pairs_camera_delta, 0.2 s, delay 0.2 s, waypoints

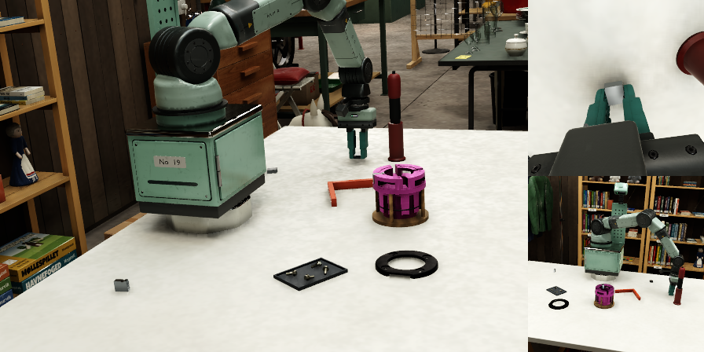R 254 -60 2131, 6 97 23, 93 3 -37, 21. Camera 603, -8 -95 -29

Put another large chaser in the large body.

position x=-51 y=+3 z=-30 rotation rx=+1.7 ry=+19.7 rz=+5.8 grip=-20
